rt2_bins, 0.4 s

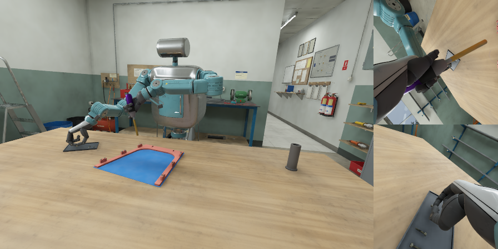R 672 -243 10, 23 18 -96, 67 -74 2, 0, tips 17 40 106, 19 53 108, 7 44 66. L 565 -35 199, 88 -22 -42, 36 89 29, 0, tips 65 -96 79, 21 -30 76, 5 -27 63. Base. Camera 1187 598 353, -89 -40 -24, -42 91 4

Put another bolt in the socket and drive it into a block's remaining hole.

0 128 128 129 128 128 128 255 128 128 128 128 127 127 128 129 126 128 128 128 128 128 128 254 128 128 128 128 128 128 128 128 128 128 128 128
